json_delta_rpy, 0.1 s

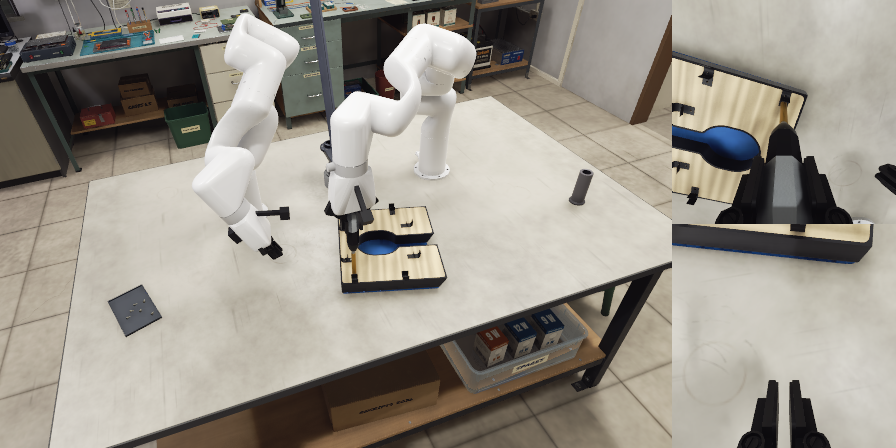R 365 -303 104, 8 44 -89, 98 -18 0, 8. L 480 -117 231, -2 0 -100, 0 -100 0, 29. Camera 1276 -384 923, -74 21 -64, 32 95 -6

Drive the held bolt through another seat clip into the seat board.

{"right": {"position": {"x": 0.8, "y": -15.2, "z": -1.3}, "rotation": {"roll": -1.1, "pitch": 0.2, "yaw": 0.9}, "grip": 0.13}, "left": {"position": {"x": 0.0, "y": 0.0, "z": -1.7}, "grip": 0.01}}
